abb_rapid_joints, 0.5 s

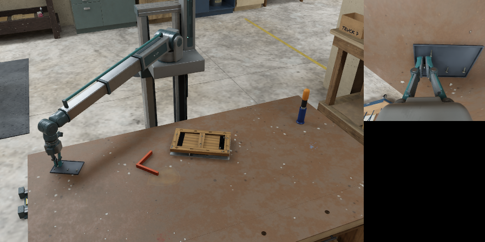R joints 53 83 254 254 0 -82 -32, 625 -768 18, 1 0 -100, 36 93 0, 6. Torso joints 640. Base. Camera 2134 -567 1209, -79 25 -56, 31 95 -2
MoveAbsJ [53.3,82.5,254.1,254.1,0.5,-82.5,-32.2], vmax, fine, tool0;
g_MoveTo 6.0;
Set_torso [640.4];
Set_base [0.0,0.0,0.0];

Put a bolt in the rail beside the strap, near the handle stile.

MoveAbsJ [51.9,83.8,245.6,245.6,-1.8,-83.5,-32.5], vmax, fine, tool0;
g_MoveTo 0.0;
Set_base [0.0,0.1,0.0];
